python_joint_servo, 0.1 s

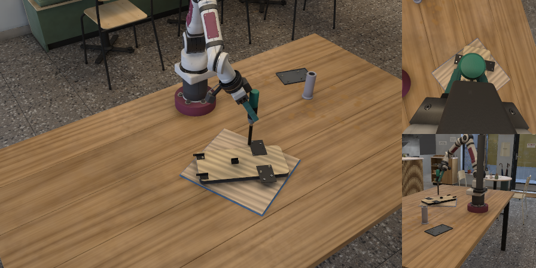R joints 22 20 106 15 71 -131, 387 -29 211, 17 47 -87, 94 -34 0, 30. Camera 1183 -754 1045, -63 42 -65, 55 83 0
arm.servo_j([0.390, 0.344, 1.854, 0.264, 1.241, -2.291])
arm.gripper.move(0.030)

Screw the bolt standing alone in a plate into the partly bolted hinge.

arm.servo_j([0.500, 0.351, 1.815, 0.185, 1.338, -2.389])
arm.gripper.move(0.000)
